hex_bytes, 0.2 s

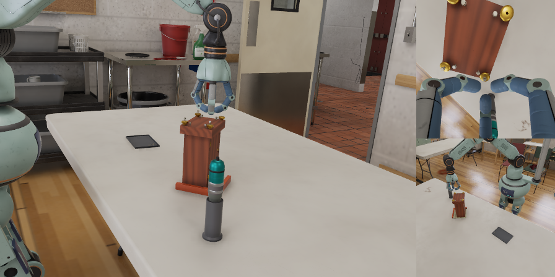R 24 255 1066, 0 100 0, 84 0 -54, 17, tips 0 -16 132, 14 9 132, -15 8 133. Base. Camera 494, 2 29 96, 100 -6 0

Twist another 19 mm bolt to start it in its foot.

80E80F7FE7FE8023F6E0F800800800800800800800800800800800800
